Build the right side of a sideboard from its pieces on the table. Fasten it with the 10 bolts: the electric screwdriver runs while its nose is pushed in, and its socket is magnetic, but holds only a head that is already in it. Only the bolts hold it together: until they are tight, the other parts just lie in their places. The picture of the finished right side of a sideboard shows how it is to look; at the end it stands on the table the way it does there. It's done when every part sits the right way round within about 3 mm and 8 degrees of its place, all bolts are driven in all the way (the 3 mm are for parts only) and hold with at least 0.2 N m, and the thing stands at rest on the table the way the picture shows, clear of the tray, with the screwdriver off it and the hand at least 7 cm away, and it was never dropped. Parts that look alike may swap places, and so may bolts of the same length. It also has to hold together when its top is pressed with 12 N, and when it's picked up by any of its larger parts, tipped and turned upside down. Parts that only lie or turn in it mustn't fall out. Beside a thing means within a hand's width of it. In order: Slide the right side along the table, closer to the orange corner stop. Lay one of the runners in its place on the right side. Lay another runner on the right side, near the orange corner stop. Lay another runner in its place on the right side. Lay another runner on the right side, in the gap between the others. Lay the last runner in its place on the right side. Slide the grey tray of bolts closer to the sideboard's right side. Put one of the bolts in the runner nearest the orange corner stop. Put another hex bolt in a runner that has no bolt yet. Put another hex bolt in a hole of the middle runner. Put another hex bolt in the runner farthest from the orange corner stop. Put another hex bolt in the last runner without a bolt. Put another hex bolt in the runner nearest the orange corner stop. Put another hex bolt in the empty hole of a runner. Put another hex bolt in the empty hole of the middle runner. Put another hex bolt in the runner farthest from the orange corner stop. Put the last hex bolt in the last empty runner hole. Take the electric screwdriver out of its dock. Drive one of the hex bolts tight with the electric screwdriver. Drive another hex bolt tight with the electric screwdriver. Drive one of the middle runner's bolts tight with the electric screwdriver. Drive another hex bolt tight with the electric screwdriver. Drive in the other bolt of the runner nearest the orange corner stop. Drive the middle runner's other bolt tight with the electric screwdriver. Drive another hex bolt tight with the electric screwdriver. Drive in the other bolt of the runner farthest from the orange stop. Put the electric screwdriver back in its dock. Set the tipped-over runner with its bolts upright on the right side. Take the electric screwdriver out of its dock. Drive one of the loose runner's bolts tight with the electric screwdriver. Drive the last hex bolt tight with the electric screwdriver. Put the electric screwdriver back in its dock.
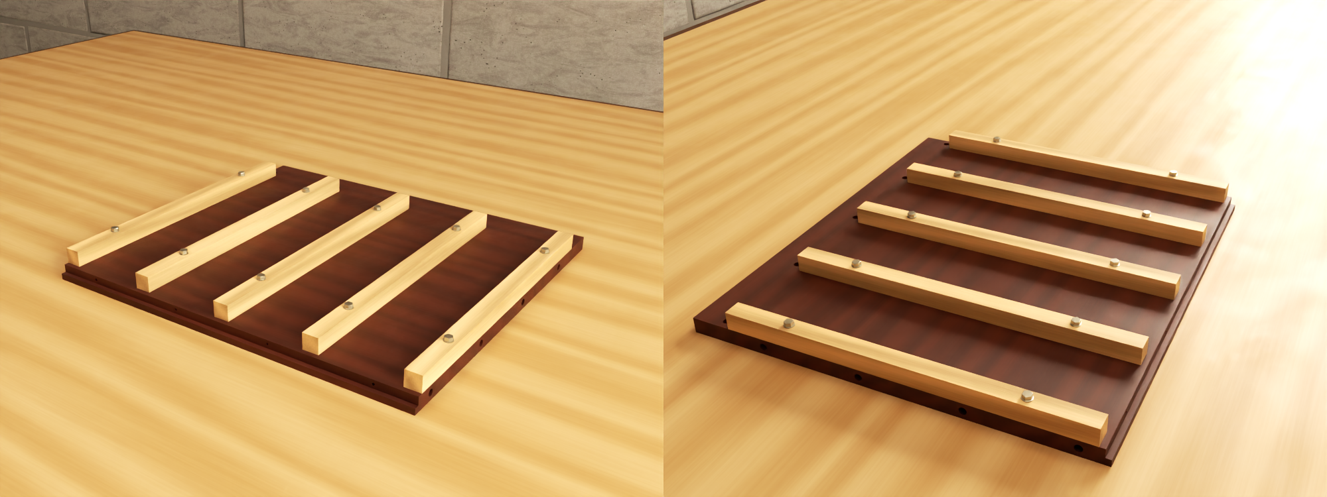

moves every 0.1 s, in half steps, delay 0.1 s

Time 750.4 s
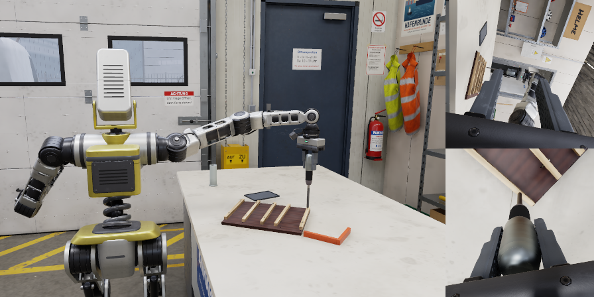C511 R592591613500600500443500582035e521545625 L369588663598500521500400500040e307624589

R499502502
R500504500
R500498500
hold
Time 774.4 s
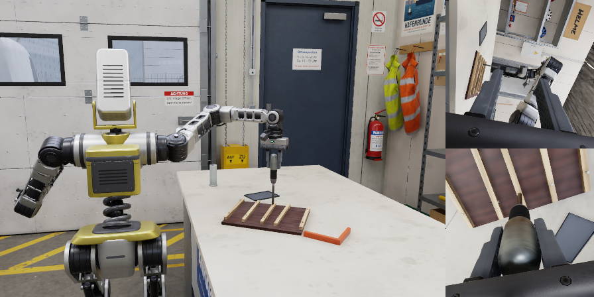C511 R556593625500600500409500542035e490539654 L369588663598500521500400500040e307624589

hold
hold
hold
R500510500
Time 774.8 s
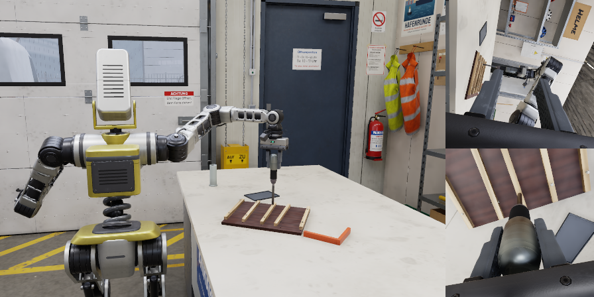C511 R556593625500600500409500542035e490539654 L369588663598500521500400500040e307624589

hold
hold
hold
hold
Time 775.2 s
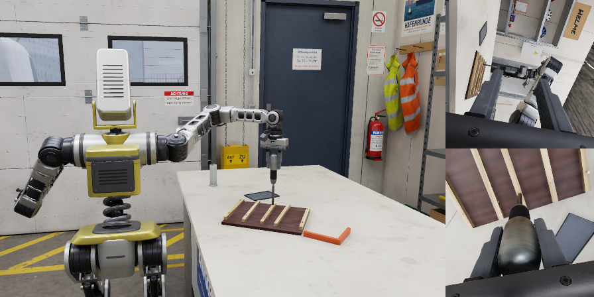C511 R556594625500600500409500542035e490539654 L369588663598500521500400500040e307624589

hold
hold
hold
R502508501
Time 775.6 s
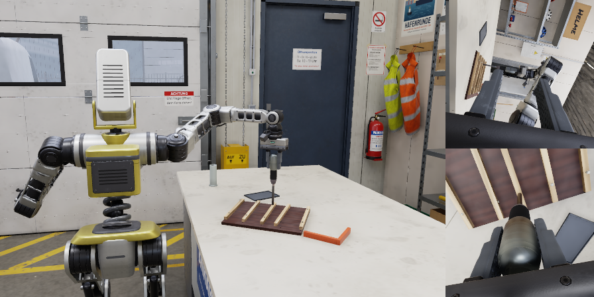C511 R556594625501600500409500542035e490539654 L369588663598500521500400500040e307624589

hold
hold
R500508500
hold
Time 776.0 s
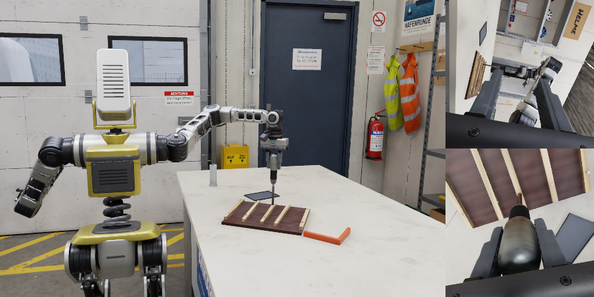C511 R556594625500600500409500542035e490539654 L369588663598500521500400500040e307624589

hold
hold
R500508500
hold
